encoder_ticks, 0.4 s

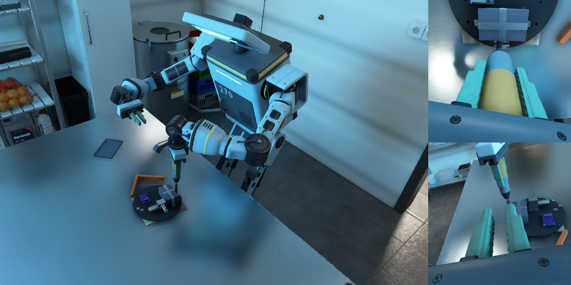R joints 63 40 -36 88 125 -68 110, 528 -137 255, 0 98 -19, 100 0 0, 15. L joints 95 29 -75 92 74 -96 -140, 531 136 170, 4 0 -100, -34 -94 -1, 34. Torso joints 448. Base. Camera 1127 1029 1113, -53 -60 -60, -77 64 5
2765,2502,1643,3049,3470,1272,3296,15,3131,2376,1200,3093,2888,953,454,34,448,0,0,2048

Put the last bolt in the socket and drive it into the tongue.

2765,2502,1643,3050,3470,1272,3296,15,3130,2379,1201,3099,2886,957,456,0,448,0,0,2048
